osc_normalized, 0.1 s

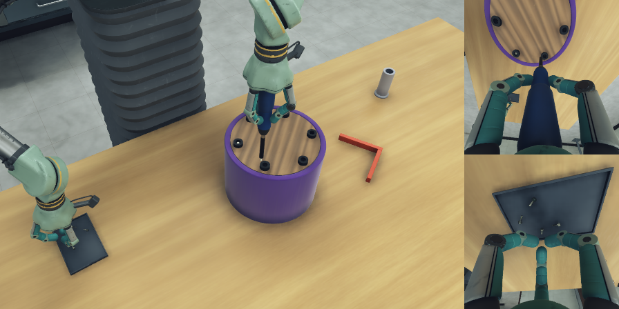R 452 -428 27, -2 -15 -99, 78 -62 7, 11, tips 0 -14 133, 12 7 133, -12 7 132. L 619 45 356, 2 -3 -100, 71 71 -1, 22, tips 0 20 146, 19 -12 147, -12 -7 144. Base. Camera 1130 -340 973, -56 34 -76, 51 86 0

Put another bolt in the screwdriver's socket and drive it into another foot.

[0.000, 0.000, 0.000, 0.000, 0.000, 0.000, 0.84, 0.000, 0.000, 0.000, 0.000, 0.000, 0.000, 0.000, 0.000, 0.000, 0.025, 0.005, -0.013, 0.000, 0.000, 0.000, 0.90, 0.000, 0.000, 0.000, 0.000, 0.000, 0.000, 0.000, 0.000, 0.000, 0.000, 0.000, 0.000]
